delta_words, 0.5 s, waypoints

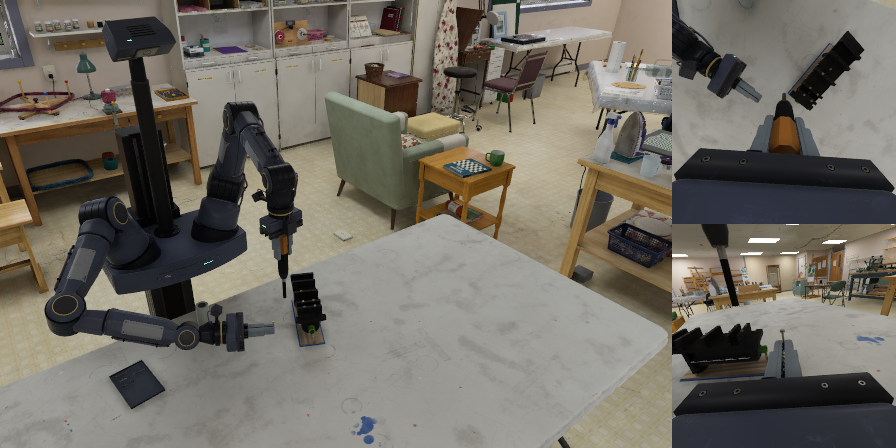R -176 955 1073, 98 6 19, 19 0 -98, 2. L -138 745 1146, 0 100 1, 71 -1 71, 28. Base. Camera 1081, 1 50 87, 100 -1 0

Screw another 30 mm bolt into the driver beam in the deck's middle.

R right 0 tipaway 0 close 1 L left 24 down 5 near 69 cw 30 close 28
